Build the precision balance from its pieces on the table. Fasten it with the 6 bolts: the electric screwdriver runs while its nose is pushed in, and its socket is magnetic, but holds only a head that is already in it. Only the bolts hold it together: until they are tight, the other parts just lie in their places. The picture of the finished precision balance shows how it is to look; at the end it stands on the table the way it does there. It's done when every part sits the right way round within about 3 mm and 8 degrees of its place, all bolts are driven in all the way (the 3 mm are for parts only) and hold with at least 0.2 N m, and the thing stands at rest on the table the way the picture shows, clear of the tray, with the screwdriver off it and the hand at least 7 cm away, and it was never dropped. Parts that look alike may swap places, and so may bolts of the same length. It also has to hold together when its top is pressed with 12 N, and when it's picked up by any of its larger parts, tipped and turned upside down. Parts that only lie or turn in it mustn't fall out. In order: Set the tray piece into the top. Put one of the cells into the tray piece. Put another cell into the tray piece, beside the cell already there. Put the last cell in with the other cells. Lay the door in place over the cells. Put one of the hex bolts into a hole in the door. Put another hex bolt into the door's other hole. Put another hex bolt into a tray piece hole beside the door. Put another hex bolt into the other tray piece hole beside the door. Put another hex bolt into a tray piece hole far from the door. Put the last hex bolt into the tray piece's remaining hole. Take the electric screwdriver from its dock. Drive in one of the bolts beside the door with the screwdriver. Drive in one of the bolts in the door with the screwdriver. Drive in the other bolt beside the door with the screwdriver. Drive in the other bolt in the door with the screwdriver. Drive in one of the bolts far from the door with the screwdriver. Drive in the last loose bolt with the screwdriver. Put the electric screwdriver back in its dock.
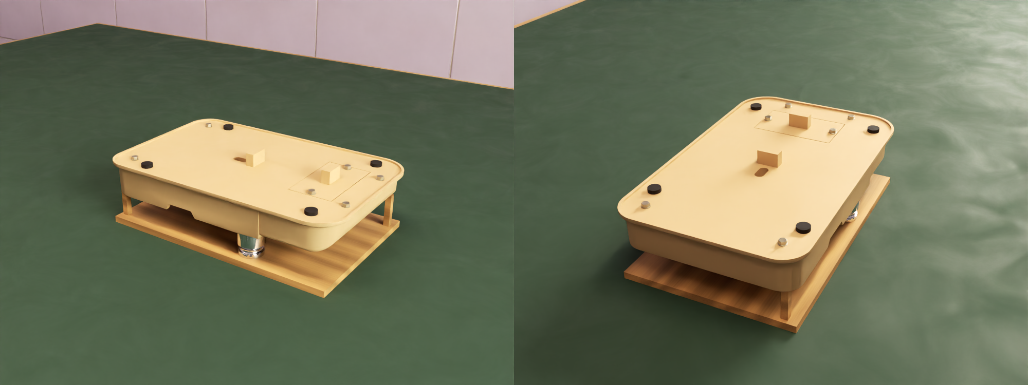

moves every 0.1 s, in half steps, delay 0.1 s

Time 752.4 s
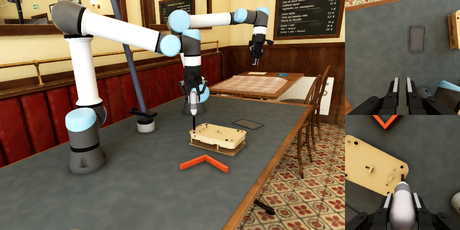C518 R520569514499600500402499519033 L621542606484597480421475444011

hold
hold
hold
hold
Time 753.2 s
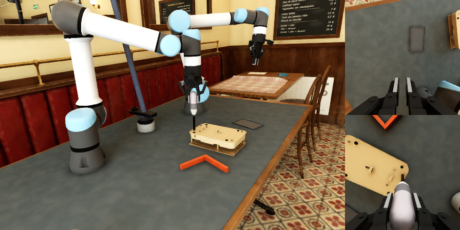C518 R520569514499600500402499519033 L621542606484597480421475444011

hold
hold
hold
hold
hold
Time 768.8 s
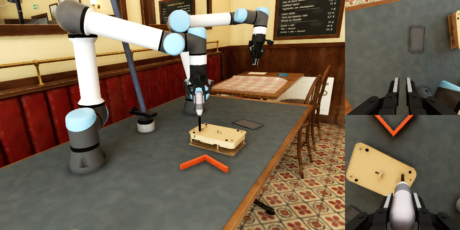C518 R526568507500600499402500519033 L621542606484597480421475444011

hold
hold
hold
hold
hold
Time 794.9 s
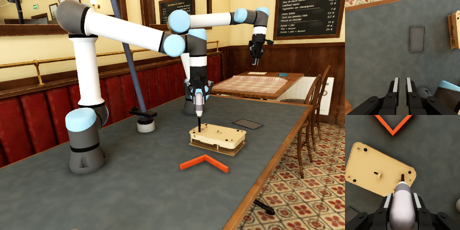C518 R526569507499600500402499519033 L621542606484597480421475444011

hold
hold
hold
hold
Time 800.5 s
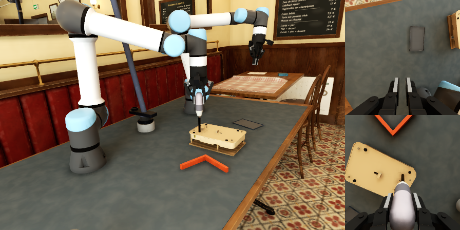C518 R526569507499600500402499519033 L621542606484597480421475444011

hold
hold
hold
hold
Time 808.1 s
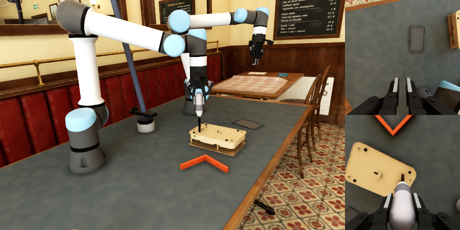C518 R526569507499600500402499519033 L621542606484597480421475444011

hold
hold
hold
hold
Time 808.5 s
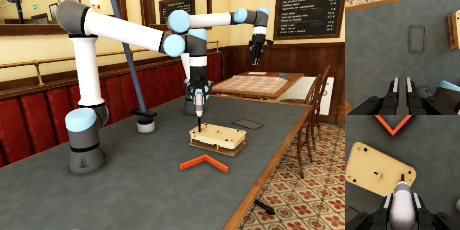C518 R526569507499600500402499519033 L621542606484597480421475444011

hold
hold
hold
hold
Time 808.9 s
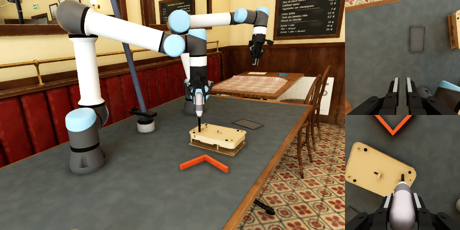C518 R526569507499600500402499519033 L621542606484597480421475444011

hold
hold
hold
hold
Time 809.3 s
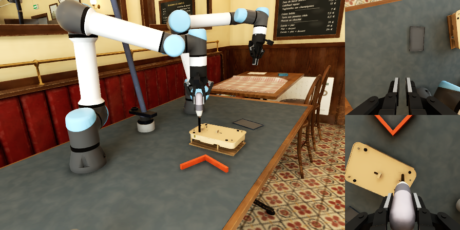C518 R526569507499600500402499519033 L621542606484597480421475444011

hold
hold
hold
hold
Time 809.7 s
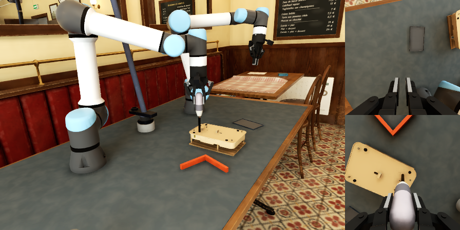C518 R526569507499600500402499519033 L621542606484597480421475444011

hold
hold
hold
hold
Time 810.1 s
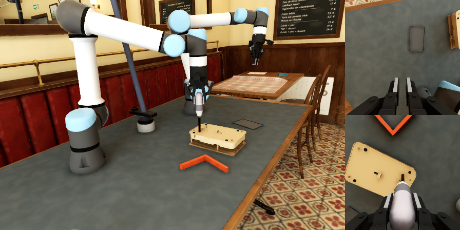C518 R526569507499600500402499519033 L621542606484597480421475444011

hold
hold
hold
hold
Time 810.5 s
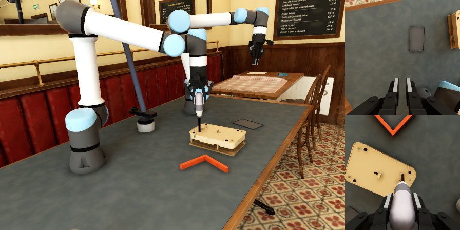C518 R526569507499600500402499519033 L621542606484597480421475444011

hold
hold
hold
hold
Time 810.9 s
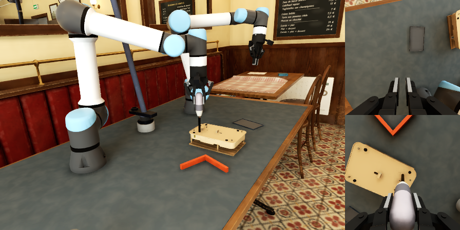C518 R526569507499600500402499519033 L621542606484597480421475444011

hold
hold
hold
hold
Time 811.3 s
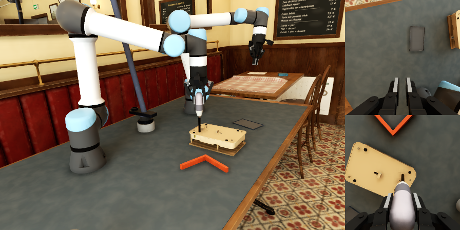C518 R526569507499600500402499519033 L621542606484597480421475444011

hold
hold
hold
hold
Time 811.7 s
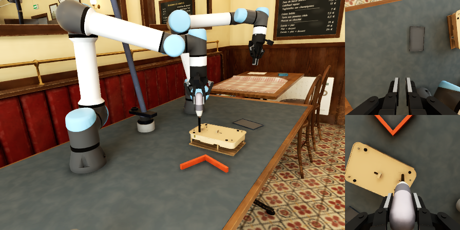C518 R526569507499600500402499519033 L621542606484597480421475444011

hold
hold
hold
hold
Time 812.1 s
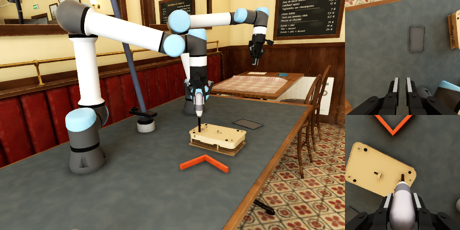C518 R526569507499600500402499519033 L621542606484597480421475444011

hold
hold
hold
hold
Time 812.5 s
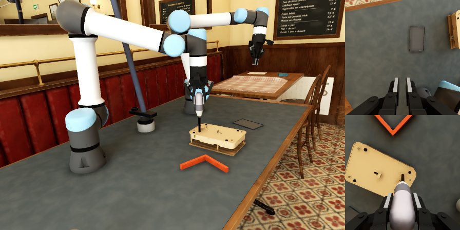C518 R526569507499600500402499519033 L621542606484597480421475444011

hold
hold
hold
hold
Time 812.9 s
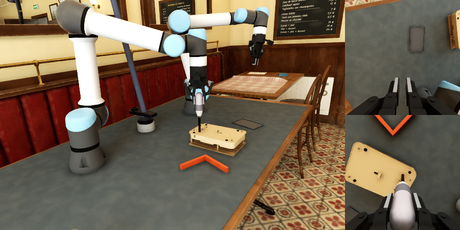C518 R526569507499600500402499519033 L621542606484597480421475444011

hold
hold
hold
hold
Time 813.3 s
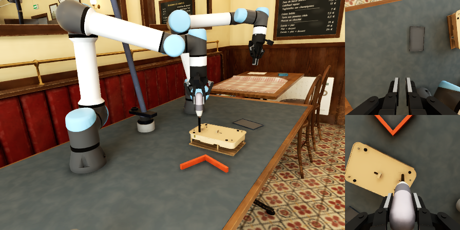C518 R526569507499600500402499519033 L621542606484597480421475444011

hold
hold
hold
hold
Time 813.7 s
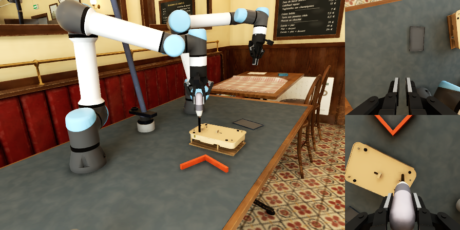C518 R526569507499600500402499519033 L621542606484597480421475444011

hold
hold
hold
hold
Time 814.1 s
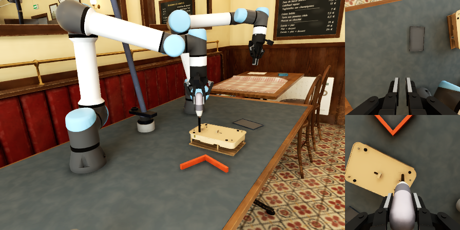C518 R526569507499600500402499519033 L621542606484597480421475444011

hold
hold
hold
R501508502
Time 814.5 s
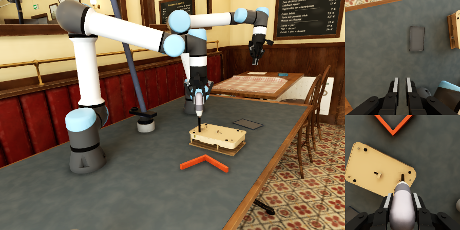C518 R526569507499600500402499519033 L621542606484597480421475444011

R501502507497500500500
R502496516492500499500
R504498525486500501500
R507504532480500503500
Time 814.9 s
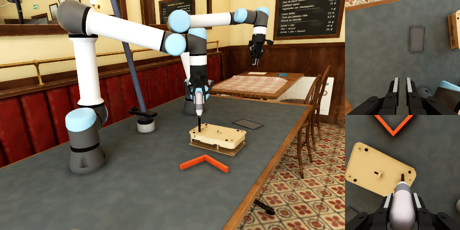C518 R526568509499600496402500519033 L621542606484597480421475444011

R507506535477500503500
R507506535477500503500
R507506535477500503500
R507508535477498503500
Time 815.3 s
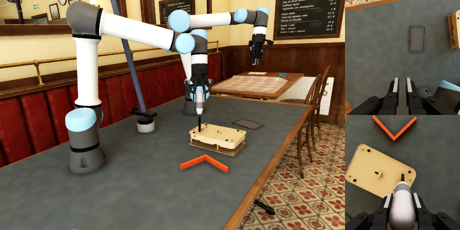C518 R527569516495597477402500519033 L621542606484597480421475444011

R507508535480498503500
R508508529481500502500
R505508519486500501500
R503504510490500503500
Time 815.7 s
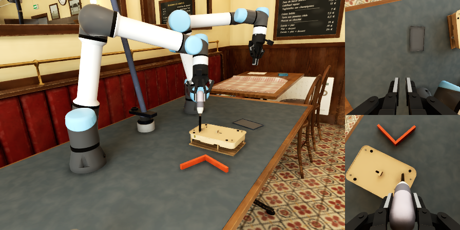C518 R529571523493592461402500518033 L621542606484597480421475444011

R501498504
R500494503
R501488504
R501484504
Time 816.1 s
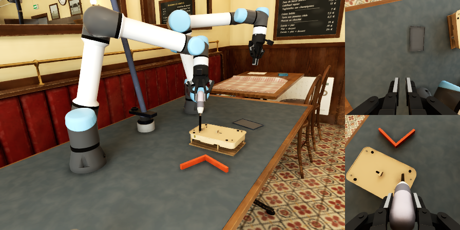C518 R529571524492590457402500518033 L621542606484597480421475444011

R501478502503500498500
R499474498506500498500
R499478498509500498500
R500484497512500499500
